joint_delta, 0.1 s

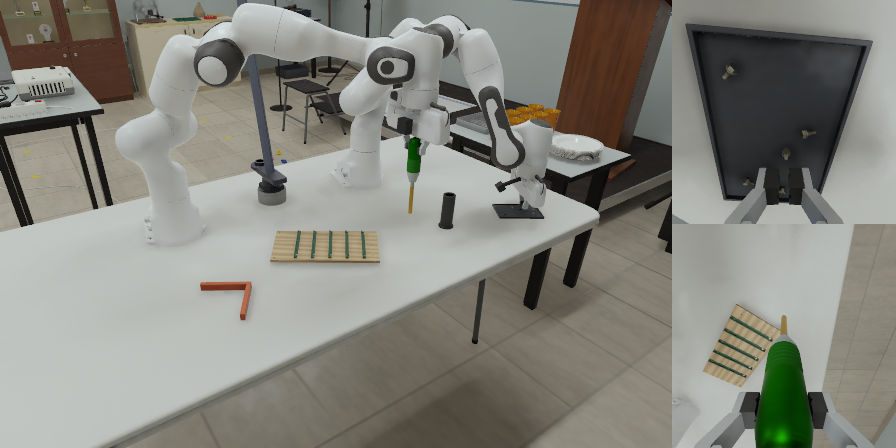R joints 30 32 24 75 -14 77 -35, 539 157 334, 1 -2 -100, 100 0 1, 36. L joints -24 35 -8 119 11 26 20, 545 672 27, 0 0 -100, -87 50 0, 7. Camera 1429 -676 786, -73 48 -49, 55 83 0

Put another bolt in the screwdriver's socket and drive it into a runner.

R500500500499500501500464 L500500500500500500500502
